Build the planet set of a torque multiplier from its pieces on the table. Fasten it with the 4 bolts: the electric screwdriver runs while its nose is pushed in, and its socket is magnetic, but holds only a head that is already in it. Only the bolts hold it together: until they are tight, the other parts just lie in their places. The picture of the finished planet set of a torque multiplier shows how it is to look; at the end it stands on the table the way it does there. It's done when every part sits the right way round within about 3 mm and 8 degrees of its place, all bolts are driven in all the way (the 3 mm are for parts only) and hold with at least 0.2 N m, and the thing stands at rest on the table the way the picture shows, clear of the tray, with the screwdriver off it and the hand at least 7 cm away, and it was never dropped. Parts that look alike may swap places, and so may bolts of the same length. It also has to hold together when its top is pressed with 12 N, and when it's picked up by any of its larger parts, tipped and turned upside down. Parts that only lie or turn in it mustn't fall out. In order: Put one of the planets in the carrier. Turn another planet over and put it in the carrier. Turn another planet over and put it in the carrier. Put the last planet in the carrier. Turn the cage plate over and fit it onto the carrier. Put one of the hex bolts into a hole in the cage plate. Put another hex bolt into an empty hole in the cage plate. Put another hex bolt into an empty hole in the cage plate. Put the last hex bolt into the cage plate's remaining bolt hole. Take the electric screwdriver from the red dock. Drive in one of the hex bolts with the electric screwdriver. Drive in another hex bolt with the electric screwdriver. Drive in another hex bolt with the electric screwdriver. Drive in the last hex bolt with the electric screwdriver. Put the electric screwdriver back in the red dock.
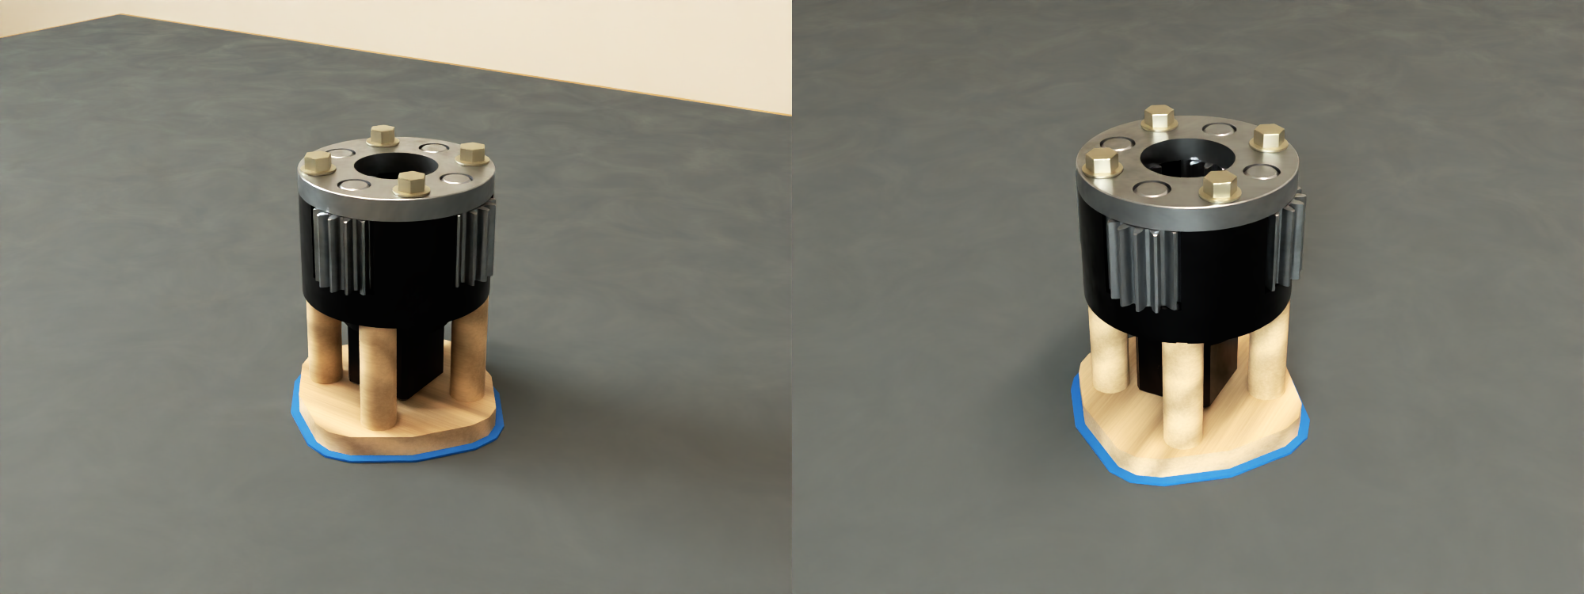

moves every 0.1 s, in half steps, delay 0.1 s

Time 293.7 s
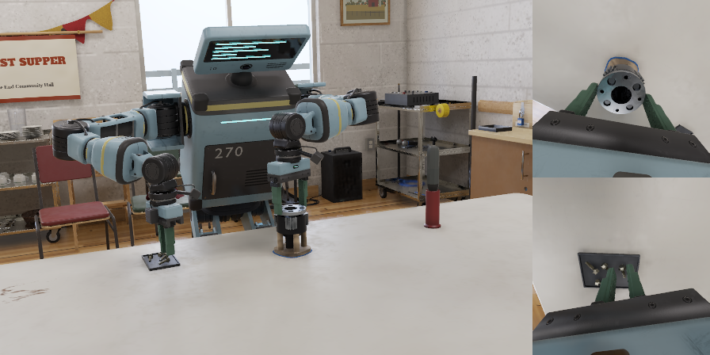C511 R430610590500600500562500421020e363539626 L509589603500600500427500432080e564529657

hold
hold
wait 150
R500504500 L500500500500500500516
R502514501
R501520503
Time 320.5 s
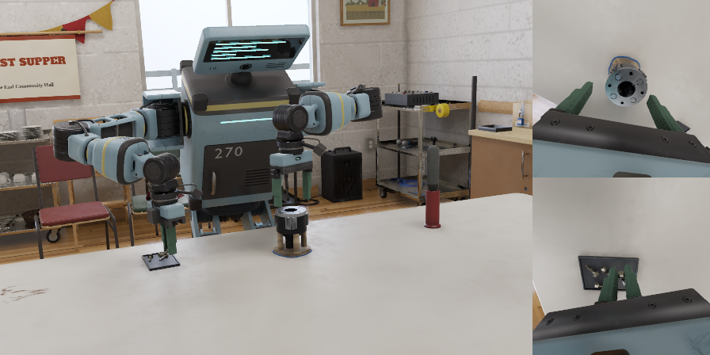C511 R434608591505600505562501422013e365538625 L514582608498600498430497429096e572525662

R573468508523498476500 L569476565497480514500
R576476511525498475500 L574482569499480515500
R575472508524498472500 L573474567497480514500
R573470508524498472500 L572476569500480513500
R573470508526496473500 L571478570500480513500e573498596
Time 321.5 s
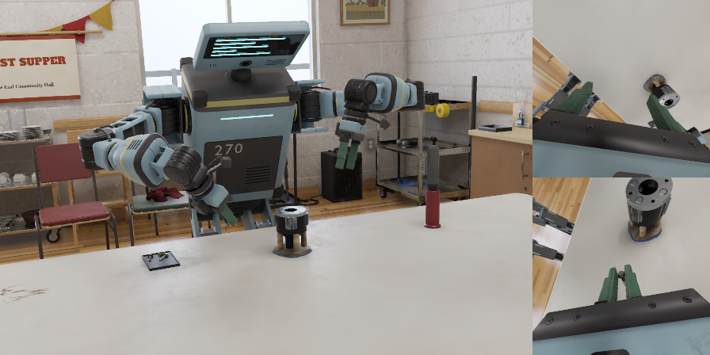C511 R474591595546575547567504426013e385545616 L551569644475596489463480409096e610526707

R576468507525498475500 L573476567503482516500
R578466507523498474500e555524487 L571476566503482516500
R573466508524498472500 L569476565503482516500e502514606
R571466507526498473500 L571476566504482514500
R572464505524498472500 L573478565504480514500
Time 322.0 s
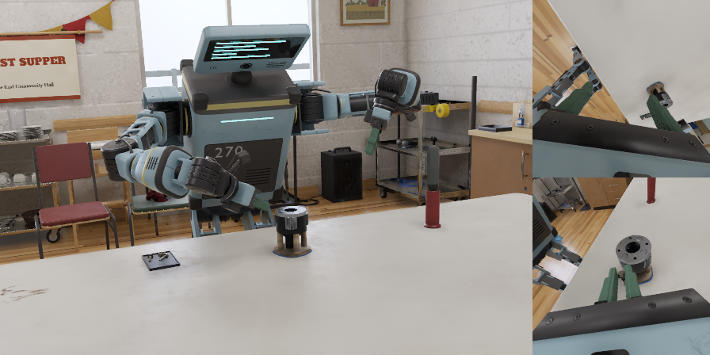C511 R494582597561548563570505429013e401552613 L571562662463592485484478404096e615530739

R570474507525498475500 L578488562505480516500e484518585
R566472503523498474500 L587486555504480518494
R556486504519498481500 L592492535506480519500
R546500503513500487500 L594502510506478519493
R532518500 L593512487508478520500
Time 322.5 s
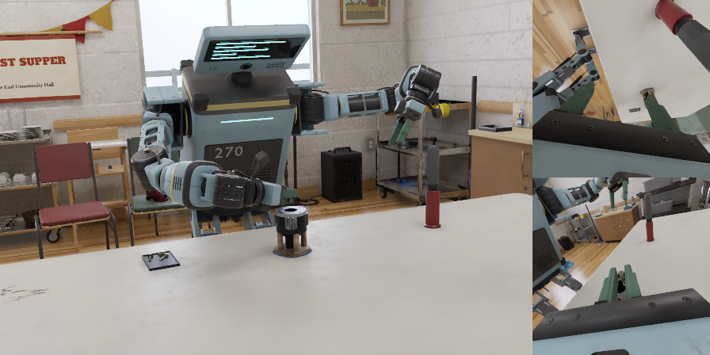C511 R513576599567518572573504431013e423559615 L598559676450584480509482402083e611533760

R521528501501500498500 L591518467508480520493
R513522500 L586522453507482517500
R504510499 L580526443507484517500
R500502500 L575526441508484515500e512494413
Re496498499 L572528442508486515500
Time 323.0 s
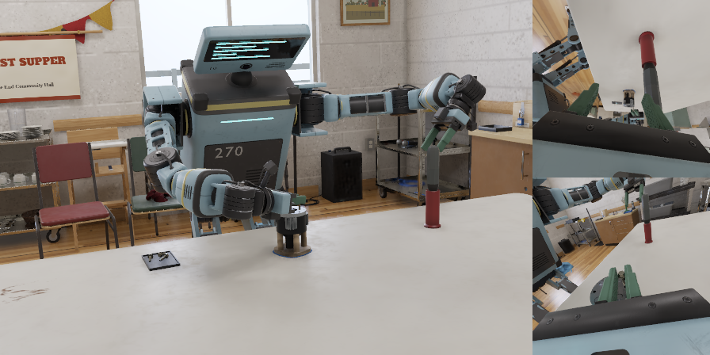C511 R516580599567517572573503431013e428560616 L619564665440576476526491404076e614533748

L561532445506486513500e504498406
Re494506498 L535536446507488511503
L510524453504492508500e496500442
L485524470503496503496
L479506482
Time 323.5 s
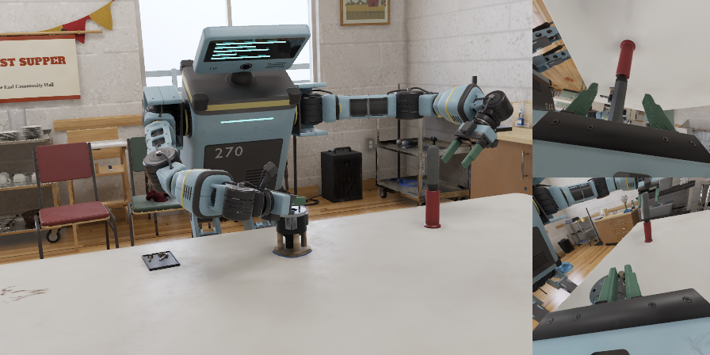C511 R516580598567517572573503431013e427560616 L629572652434570474537500407075e615534725

L487506496
hold
hold
hold
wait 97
R500504500
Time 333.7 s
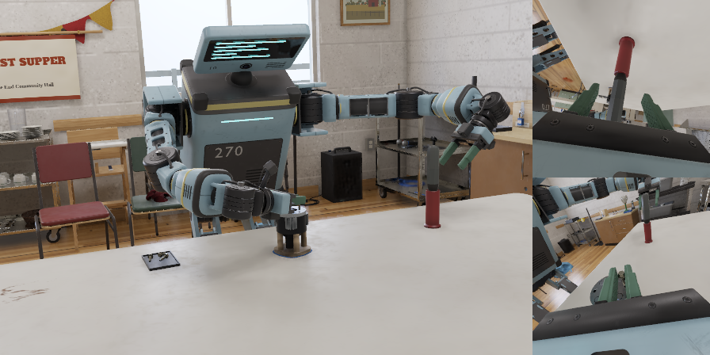C511 R516580599567517572573503431013e427560616 L627573651435571474537500407075e615534726

R500508500
R500508500
R500508500
R500508500
R500510500
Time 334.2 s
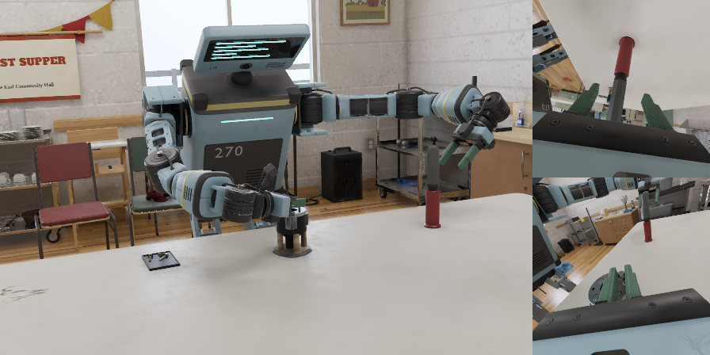C511 R516582599567517572573503431013e428561616 L627573651435571474537500407075e615534726

R500510500
R500508500
R500508500
R502508501
hold
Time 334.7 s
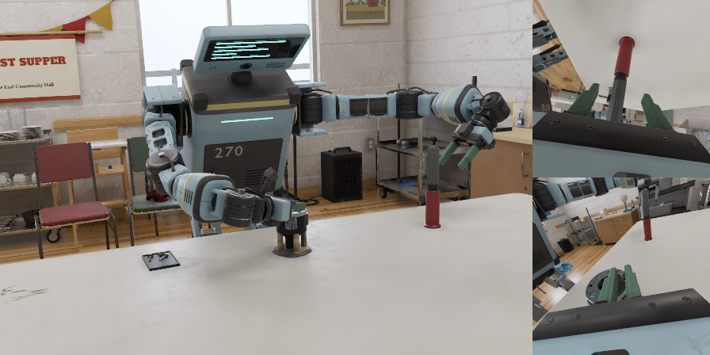C511 R516585599567517572573503431013e429562617 L627573651435571474537500407075e615534726

hold
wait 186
R500500500500500500515
R500500500500500500510
hold
hold
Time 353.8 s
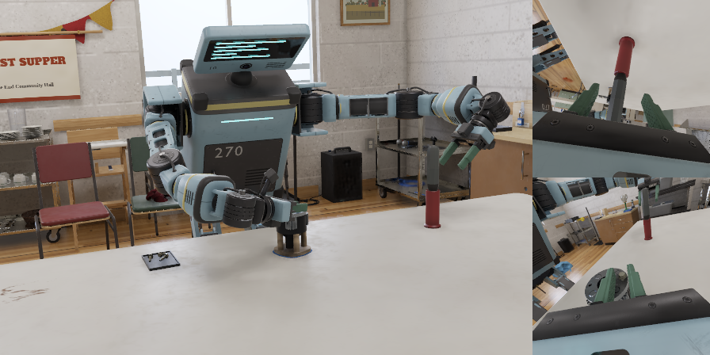C511 R516585599567517572573503431023e430562617 L627573651435571474537500407075e615534726

R498498499
R490486492
R480472485
R460474487491494501500
R444486492482488504503
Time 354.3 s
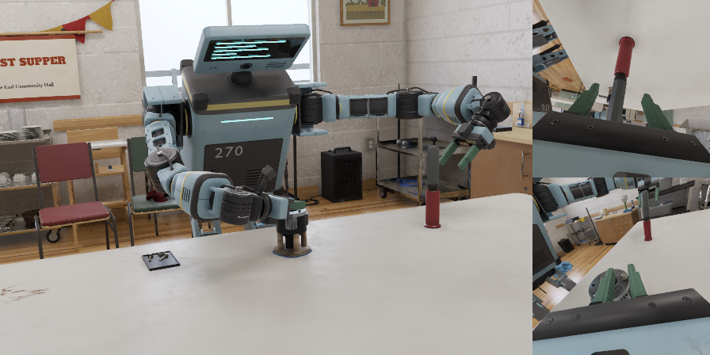C511 R513581597567518572573503432023e426559615 L627573651435571474537500407075e615534726

R433502499475484506500
R427510505470482507495
R426516507470482507500
R427518505470480507495
R427516503470480507500
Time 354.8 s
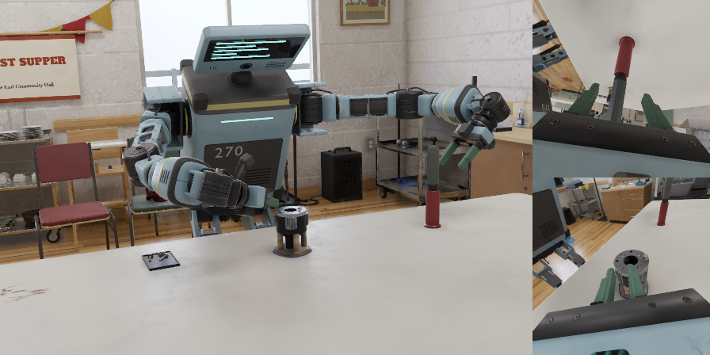C511 R493583597554541574583491445020e410554613 L627573651434571474537500407075e615534726

R427516503470480509500
R425518504470480509500e443474500
R425516504470480507500
R425516502470480507503
R426514500468480508500
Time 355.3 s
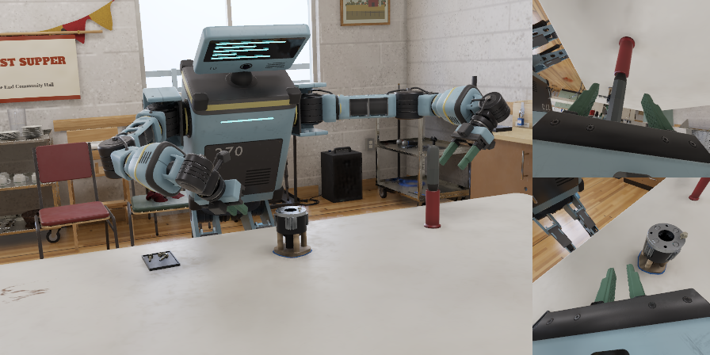C511 R473588598537565566592484465020e394549614 L627573651434571474537500407075e615534726

R426514500468482508495
R427514503470482507500
R427514503470480507500
R430514502470480509500e445478519
R430514500470480509500
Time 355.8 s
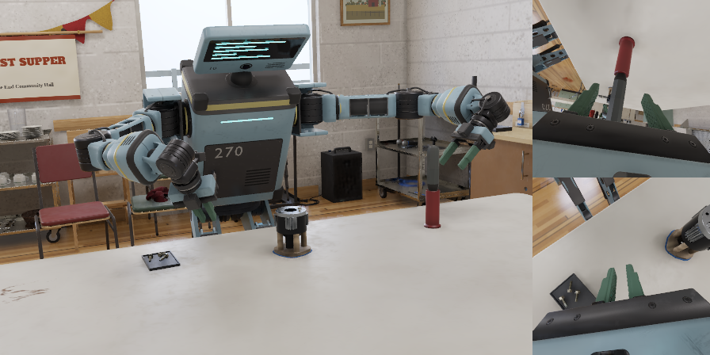C511 R452592598521585549598483488018e378544618 L627573651434571474537500407075e615534726

R429514499470480507500
R428514501470482507500
R428514501470482509500
R430512500470480509500
R432512500470480507500
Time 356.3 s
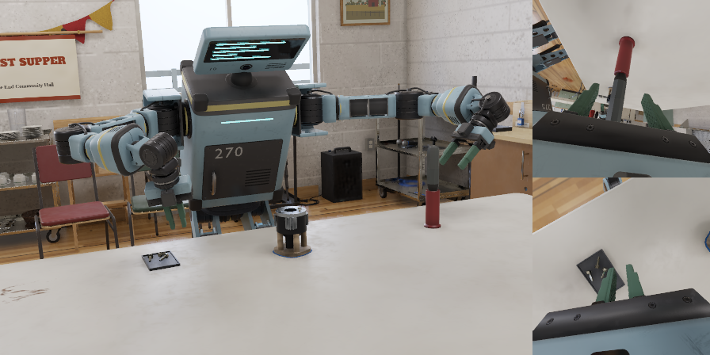C511 R433596598507597524599490510018e362541628 L627573651434571474537500407075e615534726

R435516499470482507500
R444522498472484508500
R456532498481488506500
R469540498491494503500
R482544498
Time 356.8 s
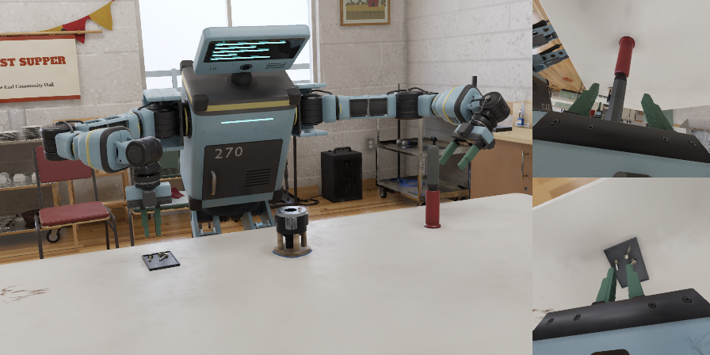C511 R418602598500600501597500526018e351541637 L627573651435571474537500407075e615534726

R494538500e499502502
R498524499500500500500
R501506498
hold
hold
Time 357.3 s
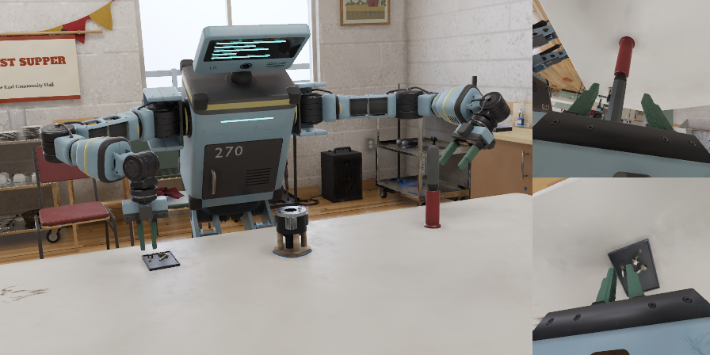C511 R416609598500600500596500526018e351542638 L627573651435571474537500407075e615534726

hold
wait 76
R500502500
R499510502
R499520502
R500520500
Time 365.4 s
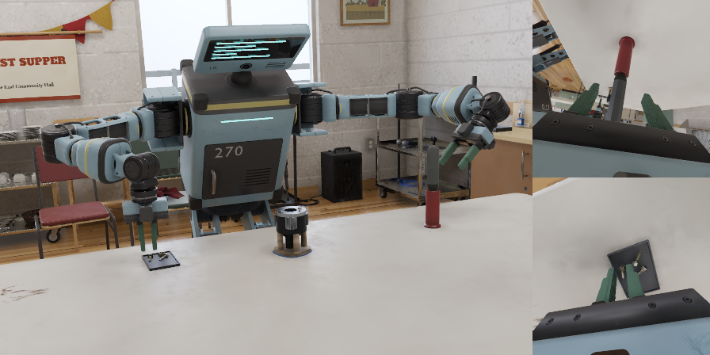C511 R416611598500600500597500526018e351542638 L627573651435571474537500407075e615534726

R500516500
R500514500500498500500
R502512501
hold
hold
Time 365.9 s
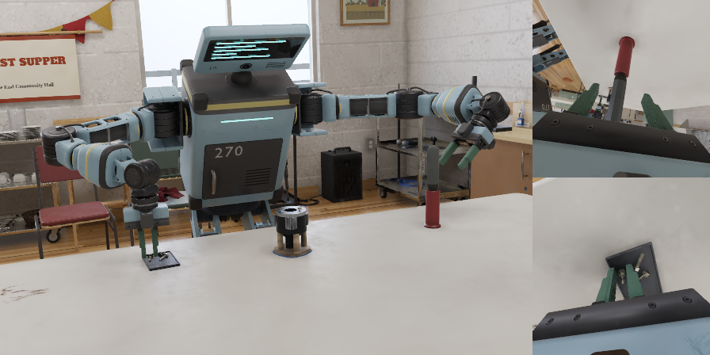C511 R416614598500600500596500527018e352544637 L627573651435571474537500407075e615534726

R500500500500500500481
hold
hold
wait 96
R500496500
R502478501
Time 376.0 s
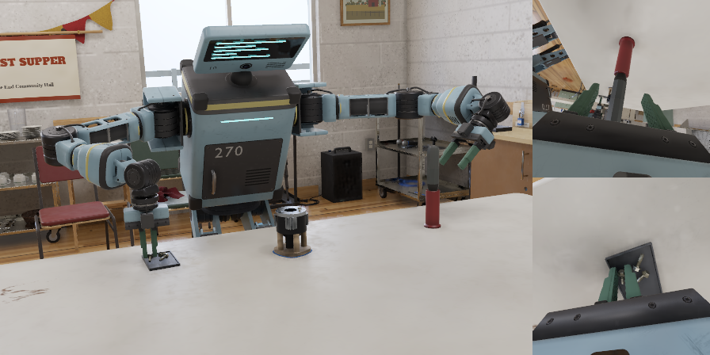C511 R416614598500600500596500527013e352544637 L627573651435571474537500407075e615534726

R506462500501502498500
R522460503508508494500
R537468508516514491500
R550474508519518487500
R558478509522520486500
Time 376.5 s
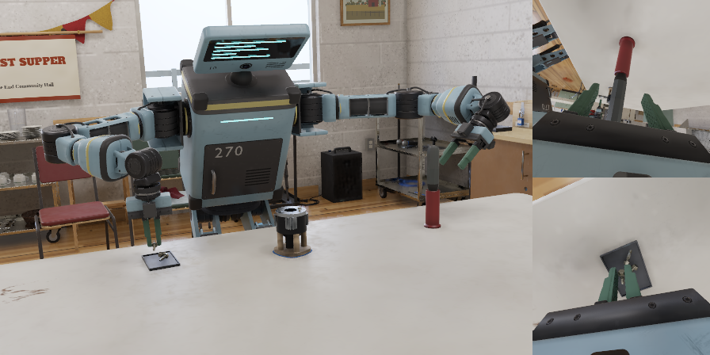C511 R421606599504600506598495521013e353542636 L627573651435571474537500407075e615534726

R562480510524522485500
R563480508524522485500
R564480509522522484500e527502477
R564480509522522484500
R562480510522522484500 L500500500
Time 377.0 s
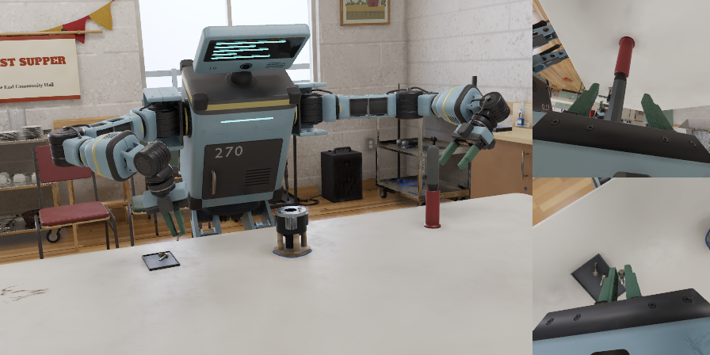C511 R440600602523594526597478495013e362544628 L627573651435571474537500407075e615534726

R564480511525522483500
R564480509525522483500
R561480506522522484500
R563480508522520484500
R564478509522522484500e523508489
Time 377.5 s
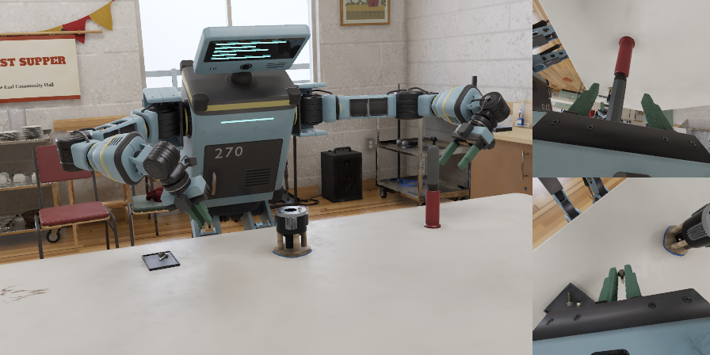C511 R457594604543581540590468469013e369548624 L627573651435571474537500407075e615534726

R564478509524522485500
R563478508524522485500
R563480507522522484500
R562476504523522482500
R562478504523522482500
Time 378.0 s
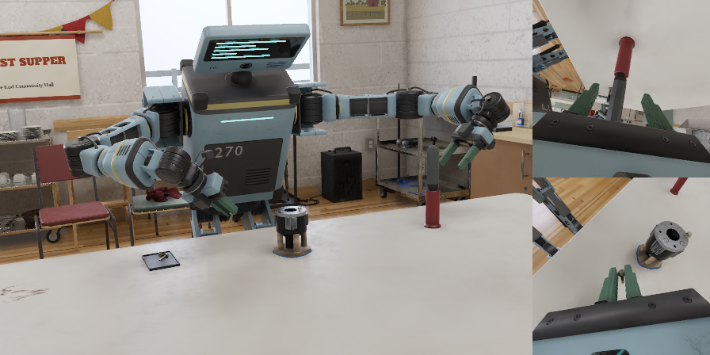C511 R475588607562564545576465445013e375552621 L627573651435571474537500407075e615534726

R565476503522522484500e520514492
R564478505522522484500
R564478505522522484500
R562476504524522485500
R562478504524522485500
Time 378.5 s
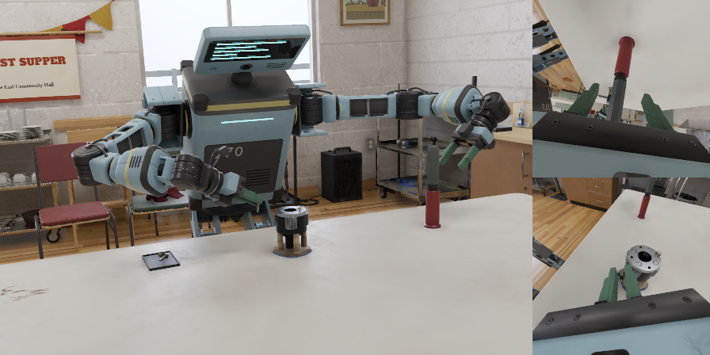C511 R493581608580543542557470423013e381557620 L627573651435571474537500407075e615534726

R562478504522522484500
R560476503523522482500
R554480501522520484500
R548488501519518487500
R539500503514514490500e521516501
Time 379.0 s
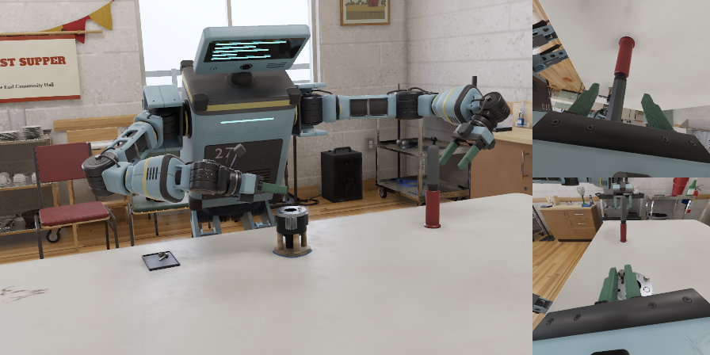C511 R509576609592523533537482409013e387564620 L627573651435571474537500407075e615534726

R533512503508508494500
R523522501
R514526503
R506516502
hold
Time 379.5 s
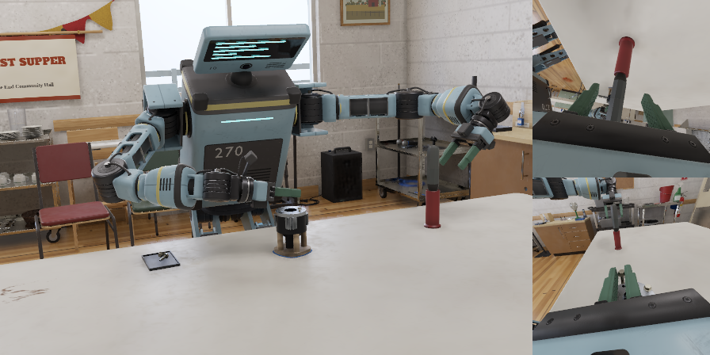C511 R516580609594518529532486406013e391568620 L627573651435571474537500407075e615534726

hold
R500500500
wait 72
R500502500
R500506500
R502510501
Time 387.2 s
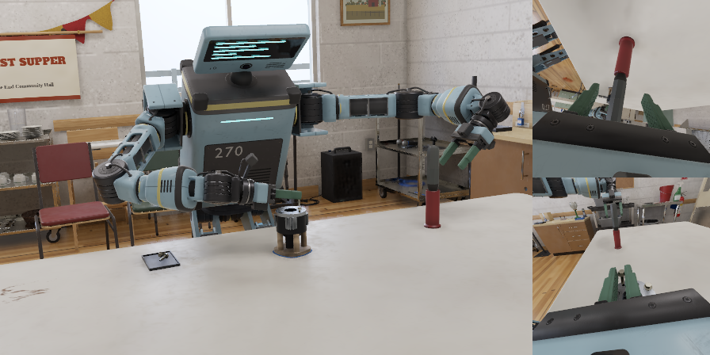C511 R516581609594518529532486406013e392568620 L627573651435571474537500407075e615534726

R502510501
R500510500
R499512502
R499510502
R499508502
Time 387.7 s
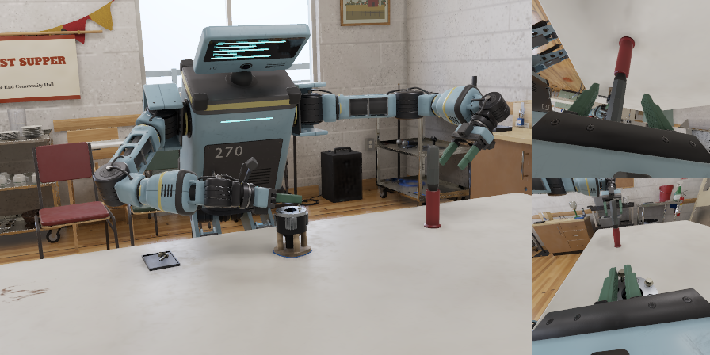C511 R516583609594518529531486406013e392570621 L627573651435571474537500407075e615534726

R501506503
R501504503500500500500
hold
R499500502
hold
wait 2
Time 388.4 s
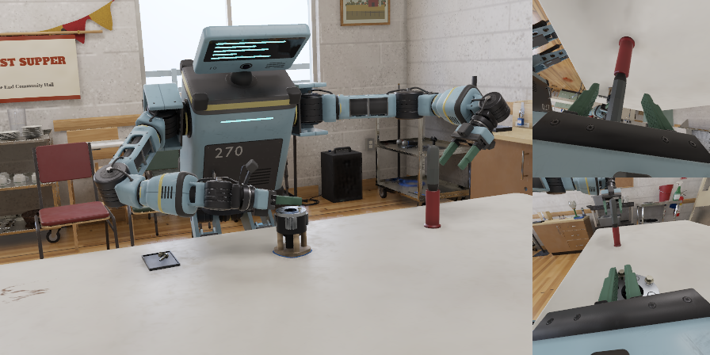C511 R516584609594518528531486406013e392570621 L627573651435571474537500407075e615534726

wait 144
R499500502500500500514
R499500502500500500510
R500500500
hold
R496494499
R487482496
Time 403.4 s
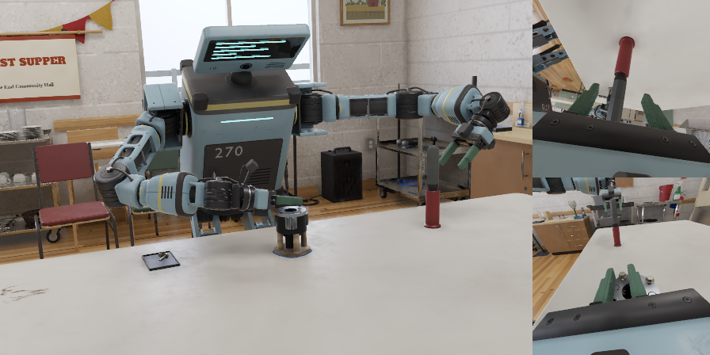C511 R516584609594518528531486406023e391570621 L627573651435571474537500407075e615534726

R473472493499498502500
R454478491492496510500
R442492489488492517503
R434506490483490524500
R431518492482488528500
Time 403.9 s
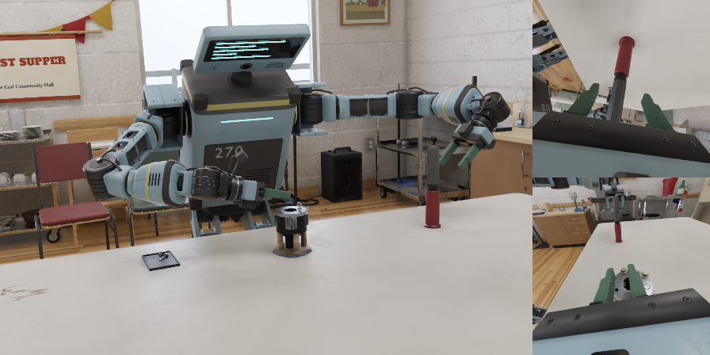C511 R504580607591529531536483408023e382560620 L627573651435571474537500407075e615534726

R429520493482488528500
R429520491482488528503e468454502
R430522489482486530495
R432522490482486530494
R430522489482488530500
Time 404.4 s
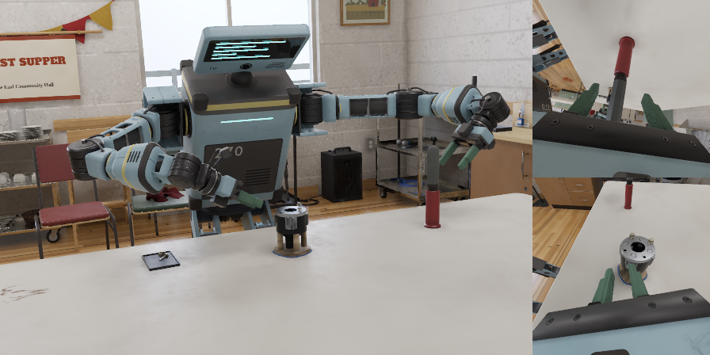C511 R485586605575557533552479417020e374549621 L627573651435571474537500407075e615534726

R429518487482488528500
R426518488482488528500
R426518488480488529500e478468508
R428520488480488529500
R427518486482488530503
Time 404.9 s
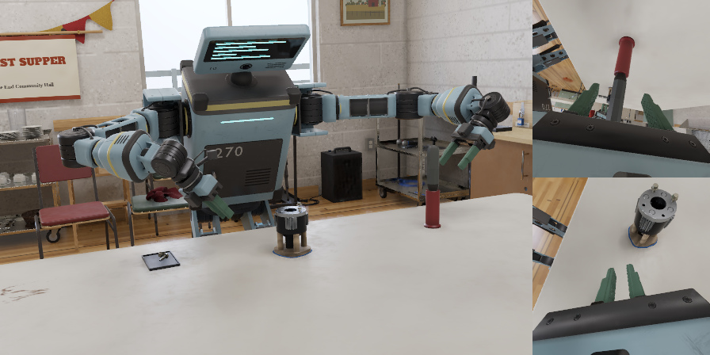C511 R464591601553580527566480428020e367541624 L627573651434571474537500407075e615535726

R427516486482486530500
R427516486482486530500
R426516488482488528496
R425516490482488528500
R424514487480488529500e480484514
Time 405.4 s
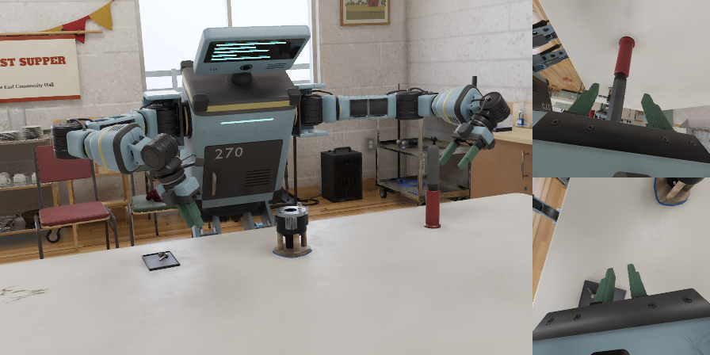C511 R444596598527595516579488439019e362538627 L627573651435571474537500407075e615535726

R427516486480488529500
R435516487482490528500
R449522489485490525500
R463536492490494516500
R475546494496498507500
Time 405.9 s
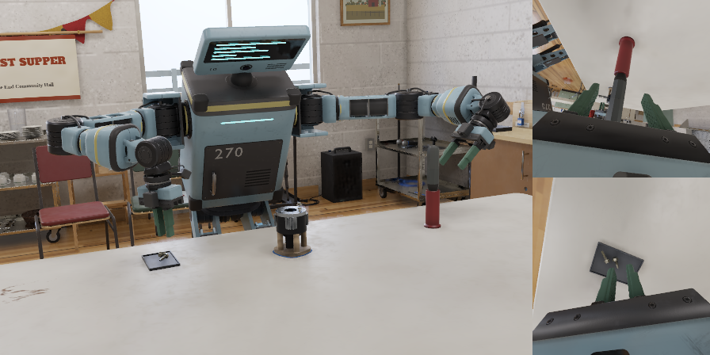C511 R427601594502600501586499449019e358537630 L627573651435571474537500407075e615535726

R489544496
R498534499
R501516503
hold
hold
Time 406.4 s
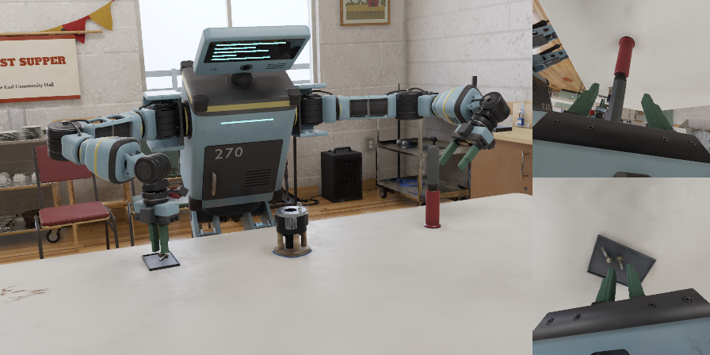C511 R424610594500600500586500449019e358540630 L627573651435571474537500407075e615535726

hold
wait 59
R500502500
R500512500500498500500
R502522501
R502522501
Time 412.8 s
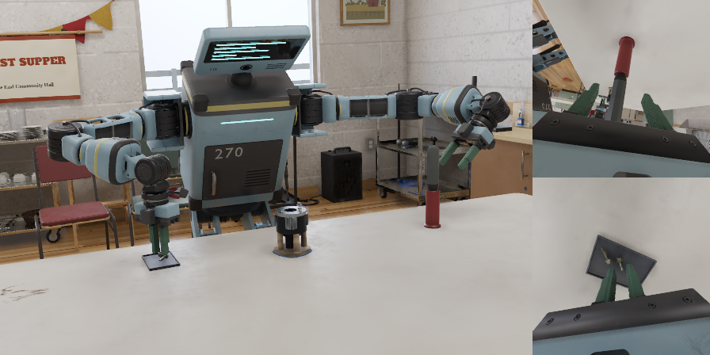C511 R425612594500600500587500450019e358541630 L627573651435571474537500407075e615535726

R501516503e503498497
R503512505
R506508508
R507504511
R506502513
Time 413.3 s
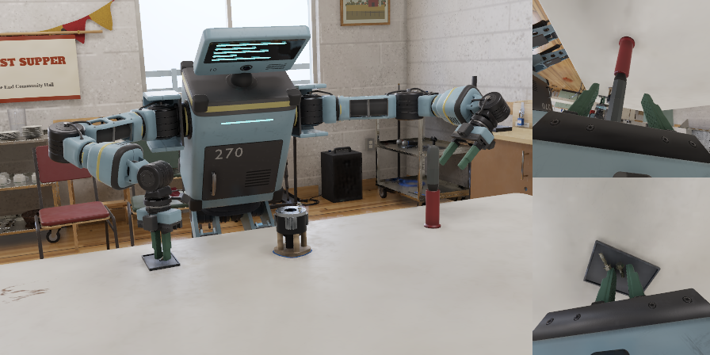C511 R426615596500600500586500450019e359541630 L627573651435571474537500407075e615535726

R503500509
hold
R500500500
R500500500500500500481
hold
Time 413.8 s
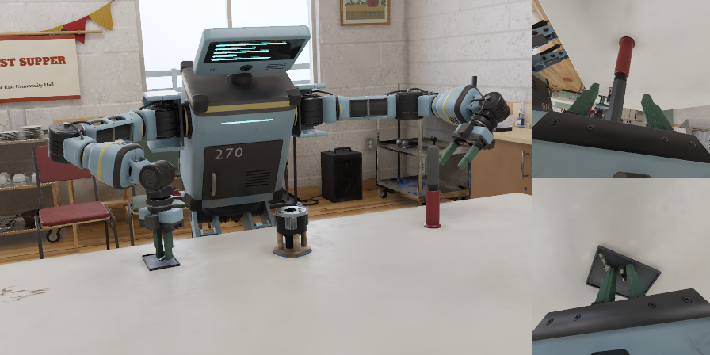C511 R426615597500600500586500450018e359541630 L627573651435571474537500407075e615535726

hold
hold
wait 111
R503490499
R506470500
R516458501505500497500
